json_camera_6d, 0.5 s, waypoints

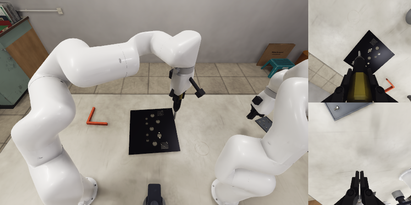R 556 73 844, -26 75 61, 0 63 -77, 2. L 113 -31 677, 0 66 75, -71 52 -47, 33. Camera 806, 0 -66 -75
{"right": {"position": [0.556, 0.073, 0.844], "rotation": [0.966, 0.201, 0.165, 0.000, 0.632, -0.775], "gripper": 0.002}, "left": {"position": [0.113, -0.031, 0.677], "rotation": [0.701, 0.535, -0.472, -0.713, 0.523, -0.467], "gripper": 0.033}}

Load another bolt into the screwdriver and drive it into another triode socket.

{"right": {"position": [0.364, 0.061, 0.847], "rotation": [0.760, 0.382, 0.526, 0.211, 0.620, -0.756], "gripper": 0.000}, "left": {"position": [0.113, -0.032, 0.676], "rotation": [0.701, 0.535, -0.472, -0.713, 0.523, -0.466], "gripper": 0.000}}
